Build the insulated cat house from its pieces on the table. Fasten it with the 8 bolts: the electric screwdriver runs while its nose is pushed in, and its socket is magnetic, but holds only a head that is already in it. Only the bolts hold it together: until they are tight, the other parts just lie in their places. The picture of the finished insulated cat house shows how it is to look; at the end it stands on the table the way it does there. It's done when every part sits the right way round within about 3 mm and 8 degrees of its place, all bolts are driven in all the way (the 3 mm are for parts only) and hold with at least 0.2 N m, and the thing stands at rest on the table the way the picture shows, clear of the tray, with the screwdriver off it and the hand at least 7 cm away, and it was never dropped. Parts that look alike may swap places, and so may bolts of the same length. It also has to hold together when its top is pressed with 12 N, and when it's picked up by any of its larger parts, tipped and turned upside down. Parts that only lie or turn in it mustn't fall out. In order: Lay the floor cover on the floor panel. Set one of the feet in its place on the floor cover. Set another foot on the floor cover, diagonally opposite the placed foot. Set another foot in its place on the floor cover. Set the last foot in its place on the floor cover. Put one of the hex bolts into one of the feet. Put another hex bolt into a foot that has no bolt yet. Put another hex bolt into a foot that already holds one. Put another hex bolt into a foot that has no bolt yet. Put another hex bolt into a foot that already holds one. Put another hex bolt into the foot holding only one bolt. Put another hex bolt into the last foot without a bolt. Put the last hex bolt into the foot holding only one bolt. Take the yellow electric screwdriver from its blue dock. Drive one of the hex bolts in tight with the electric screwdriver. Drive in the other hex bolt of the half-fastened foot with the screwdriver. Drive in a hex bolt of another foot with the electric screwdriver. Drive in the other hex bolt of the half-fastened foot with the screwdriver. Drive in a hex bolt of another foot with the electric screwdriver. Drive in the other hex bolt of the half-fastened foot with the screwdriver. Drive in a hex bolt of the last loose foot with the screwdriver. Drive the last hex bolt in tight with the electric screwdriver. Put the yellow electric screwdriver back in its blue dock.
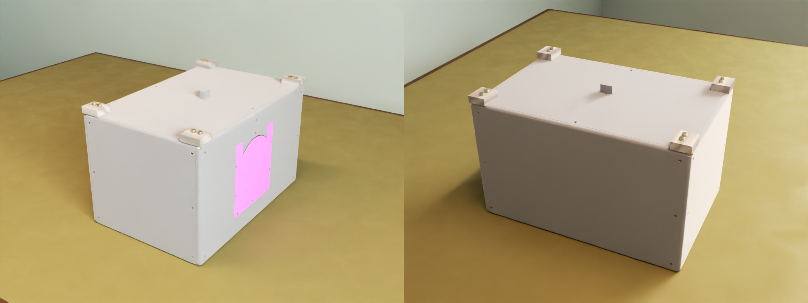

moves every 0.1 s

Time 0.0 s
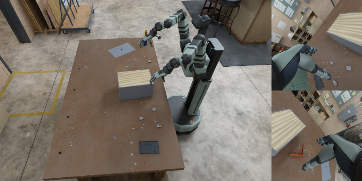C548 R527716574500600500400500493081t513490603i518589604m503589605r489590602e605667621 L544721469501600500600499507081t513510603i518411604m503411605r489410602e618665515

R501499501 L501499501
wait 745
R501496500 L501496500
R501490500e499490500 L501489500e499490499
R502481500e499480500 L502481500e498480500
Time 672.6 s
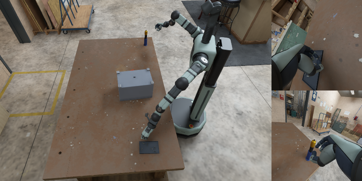C548 R558745698443581486450480585005t514526591i515552592m505536562r492534555e594675635 L521802398500600500565499576003t514472590i515450592m506463562r491466556e582705446

B531514525
B521509517
B510504508
L503496502
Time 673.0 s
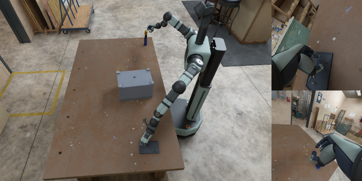C548 R540745690444581483446480582005t514526591i515552592m505536562r492534555e579675630 L520802388501600501561499579003t514472590i515450592m506463562r491466556e578705440

hold
hold
hold
hold
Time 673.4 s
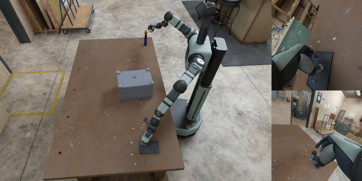C548 R542745691443581483446480582005t514526591i515552592m505536562r492534555e580675629 L521801389500600500561500579003t514472590i515450592m506463562r491466556e578706440

hold
hold
hold
hold
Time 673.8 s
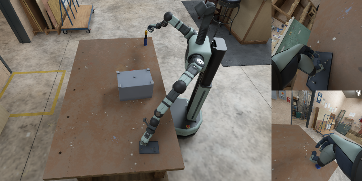C548 R541745691444581483446480582005t514526591i515552592m505536562r492534555e579675629 L520801389500600500561500579003t514472590i515450592m506463562r491466556e578705440

hold
hold
hold
hold
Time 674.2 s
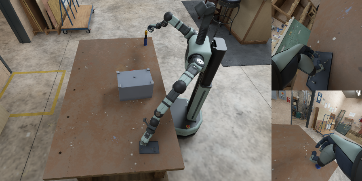C548 R541745691444581483446480582005t514526591i515552592m505536562r492534555e579675629 L520802389500600500561500579003t514472590i515450592m506463562r491466556e578706440

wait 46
L501499501
L501501501
L501504501
L500509501500499500500
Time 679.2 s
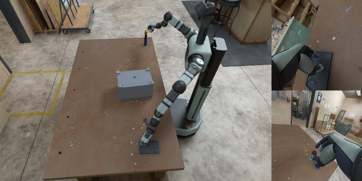C548 R541745691444581483446480582005t514526591i515552592m505536562r492534555e579675629 L520803389500600500561500579003t514472590i515450592m506463562r491466556e577706441

L500513502
L500515502500499500500
L500513502
L500509501500499501500
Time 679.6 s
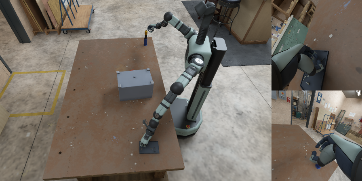C548 R541745691444581483446480582005t514526591i515552592m505536562r492534555e579675629 L520809389501600500560499580003t514472590i515450592m506463562r491466556e575712442

L501505501
L502502501
hold
hold
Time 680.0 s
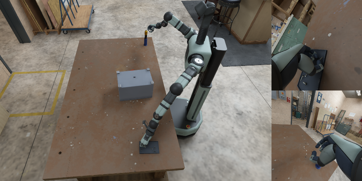C548 R541745691444581483446480582005t514526591i515552592m505536562r492534555e579675629 L520811389500600501559500580003t514472590i515450592m506463562r491466556e574714443

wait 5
L501500501
L501501501
L501502501
L501502501499500500500
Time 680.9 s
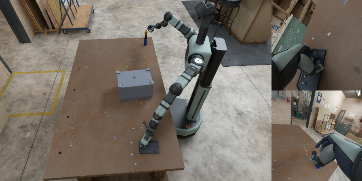C548 R541745691444581483446480582005t514526591i515552592m505536562r492534555e579675629 L520812389500600501559500580003t514472590i515450592m506463562r491466556e574715443

L501502501
L501498501500500500500
Lt500500501
hold
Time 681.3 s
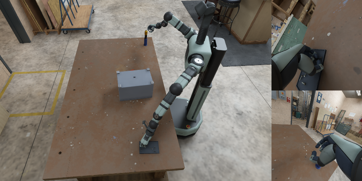C548 R541745691444581483446480582005t514526591i515552592m505536562r492534555e579675629 L519812389500600500559500580003t514472590i515450592m506463562r491466556e574715443

hold
L502499501
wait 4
L500499500500504500500t500501500
L500499499500508500500
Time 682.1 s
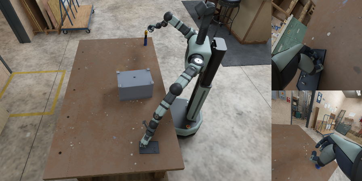C548 R541745691444581483446480582005t514526591i515552592m505536562r492534555e579675629 L519812389500600500561500579002t514471591i515450592m506463562r491466556e574715443

L500499498500510500500
L499499498499510500500
L500499499499508500500
hold
